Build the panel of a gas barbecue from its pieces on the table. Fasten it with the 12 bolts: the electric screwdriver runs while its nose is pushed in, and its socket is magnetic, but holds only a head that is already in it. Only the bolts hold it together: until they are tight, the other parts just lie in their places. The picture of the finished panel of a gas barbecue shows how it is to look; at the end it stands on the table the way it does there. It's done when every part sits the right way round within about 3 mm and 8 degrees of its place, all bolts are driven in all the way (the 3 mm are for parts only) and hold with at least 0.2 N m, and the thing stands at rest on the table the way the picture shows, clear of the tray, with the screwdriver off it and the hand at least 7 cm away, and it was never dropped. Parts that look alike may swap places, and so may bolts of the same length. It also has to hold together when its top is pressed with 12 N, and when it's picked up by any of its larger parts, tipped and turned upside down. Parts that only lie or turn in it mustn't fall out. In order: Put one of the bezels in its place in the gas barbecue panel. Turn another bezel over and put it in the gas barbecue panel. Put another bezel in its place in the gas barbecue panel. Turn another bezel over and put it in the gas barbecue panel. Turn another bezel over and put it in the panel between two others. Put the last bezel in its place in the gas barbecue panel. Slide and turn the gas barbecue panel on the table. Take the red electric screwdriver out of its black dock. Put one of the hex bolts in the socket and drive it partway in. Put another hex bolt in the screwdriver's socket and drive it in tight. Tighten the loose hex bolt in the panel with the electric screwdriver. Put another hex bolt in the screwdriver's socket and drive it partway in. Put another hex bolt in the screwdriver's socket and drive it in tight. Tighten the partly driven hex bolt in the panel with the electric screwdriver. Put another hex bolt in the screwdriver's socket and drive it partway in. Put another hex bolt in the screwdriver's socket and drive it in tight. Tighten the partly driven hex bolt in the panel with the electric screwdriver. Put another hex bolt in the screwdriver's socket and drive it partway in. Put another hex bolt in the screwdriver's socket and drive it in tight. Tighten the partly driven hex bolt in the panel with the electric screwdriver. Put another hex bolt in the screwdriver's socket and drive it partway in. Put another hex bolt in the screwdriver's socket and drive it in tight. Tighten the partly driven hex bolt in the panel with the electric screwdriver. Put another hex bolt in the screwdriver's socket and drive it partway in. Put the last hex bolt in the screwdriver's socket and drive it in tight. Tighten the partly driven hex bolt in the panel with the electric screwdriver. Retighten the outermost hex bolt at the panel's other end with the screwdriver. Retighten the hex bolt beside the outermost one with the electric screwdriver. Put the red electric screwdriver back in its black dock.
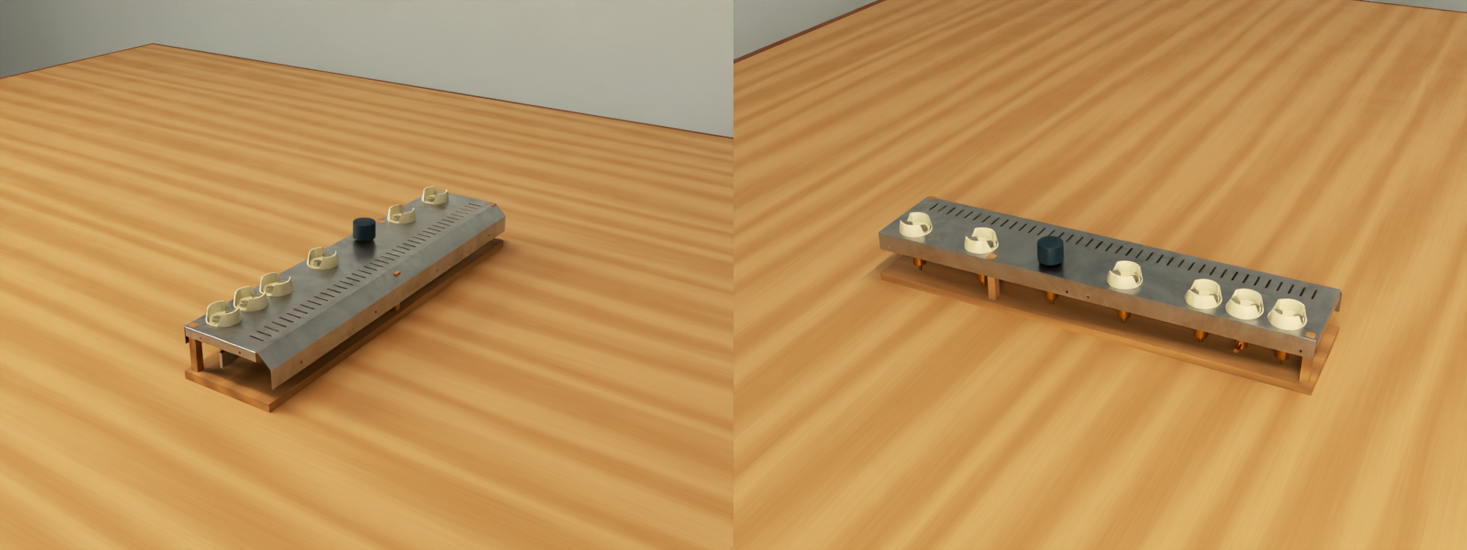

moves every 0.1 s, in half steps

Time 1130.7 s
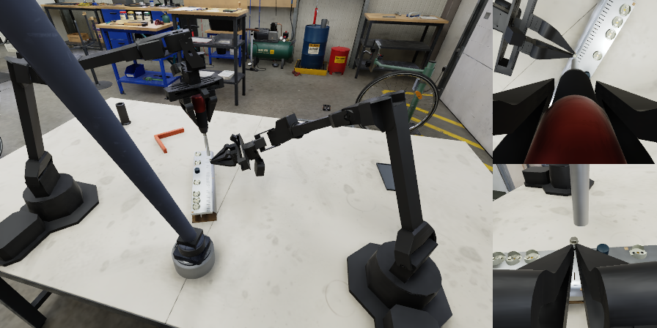C538 R475617406407535489489502599002 L472583405511599495413508452035

hold
hold
hold
hold
hold
hold
L502482499
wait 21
R494480505 L502480499501500494500
R492474506 L499474498
R490468507504500505500 L499472498503500493500
R489462508
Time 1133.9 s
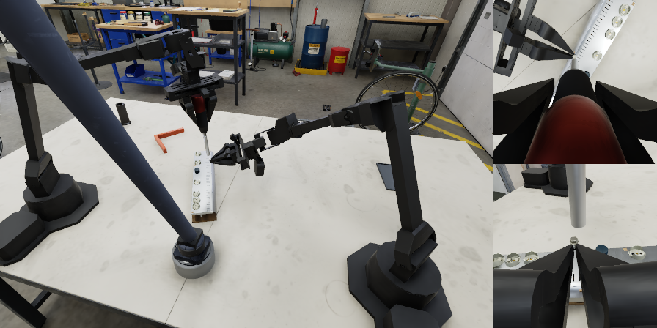C538 R475616407407534489489503599002 L472583405511599495413507452035

R489456508506498505500
R490446507506498505500 L500472497501500492500
R491442504507498507500
R492442503
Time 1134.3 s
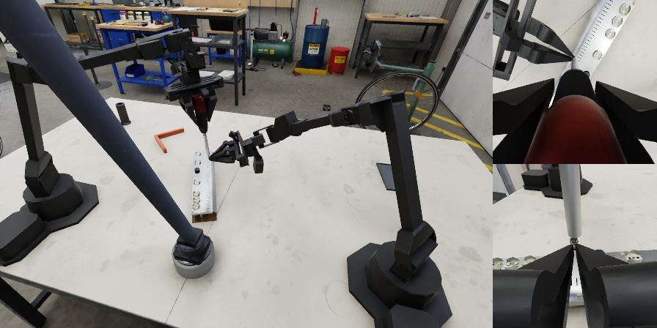C538 R475614408407534488489503599002 L471583405511599495413507452035

R491442501 L500474497501502492500
L498474497503504493500
R493448500 L499474496503510493500
L499474496501514492500
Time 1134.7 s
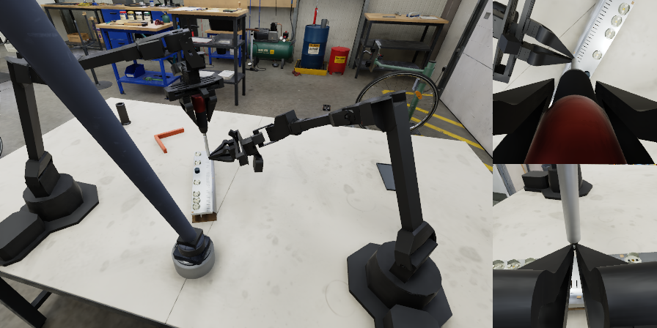C538 R474613408407534488489503599002 L472583405511599495412508454035

R494450502 L502474496501508492500
R495450504 L503474498499492491500
R495450504509500509500 L504474499499476491500
L503474500498466494500
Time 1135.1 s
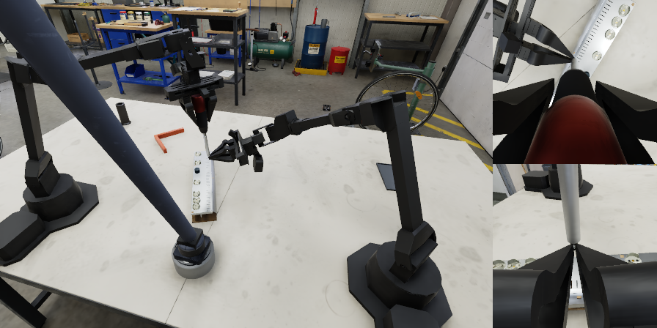C538 R474613408407534488488503599002 L472583405511599495414507449035

L501476502500472493500
R495450504 L498476501501488494500
R495450504 L498476497504508495500
L496476495503524493500
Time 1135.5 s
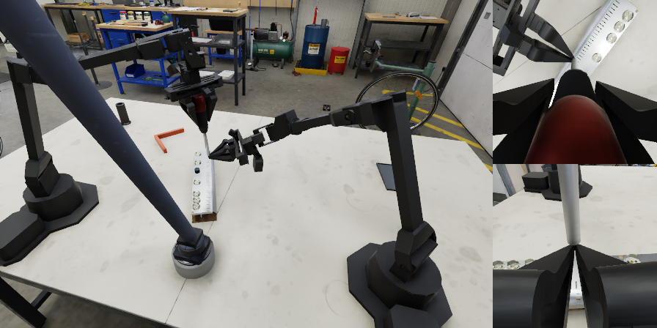C538 R474613408407534488489503599001 L472583405511599495417507444035

L498476494504534492500
R497450502 L501476494503536490500
L502476496503522490500
L503476498501500492500
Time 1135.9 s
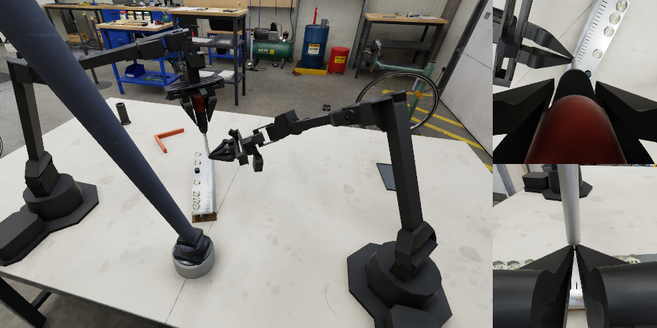C538 R474613408407534488489503599002 L471583405511599495409508459035

R495450504 L503476500500478493500
L500478503501464494500
L498478501501474494500
L494478499502500496500
